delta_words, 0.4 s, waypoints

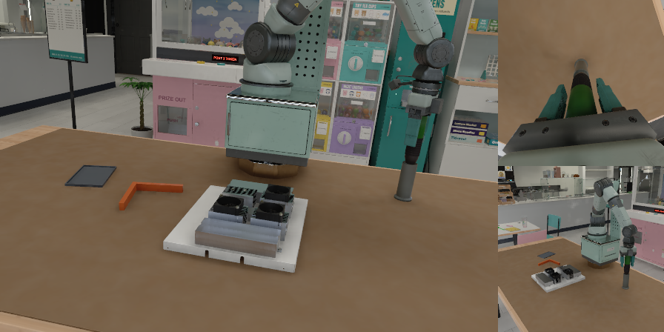R 459 257 1035, 0 100 0, 64 0 76, 56. Camera 428, 2 33 94, 100 -7 0

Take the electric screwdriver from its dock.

R right 1 down 8 close 1
